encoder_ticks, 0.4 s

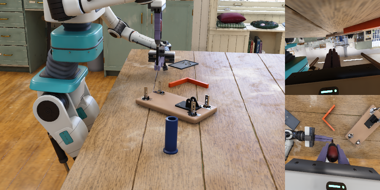R joints 101 2 -86 89 -80 95 93, 391 62 237, 2 -1 -100, -9 -100 1, 33. L joints 20 42 -40 85 -45 69 -101, 391 72 88, -9 -99 -9, 100 -9 0, 3. Torso joints 341. Base. Camera 485 -1640 619, -9 93 -36, 100 10 1
3199,2073,1071,3059,1139,3132,3102,33,2271,2528,1593,3020,1534,2832,899,3,341,0,0,2048

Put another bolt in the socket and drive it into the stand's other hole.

3189,2079,1064,3069,1129,3122,3103,0,2270,2528,1594,3020,1537,2833,898,5,342,0,0,2048
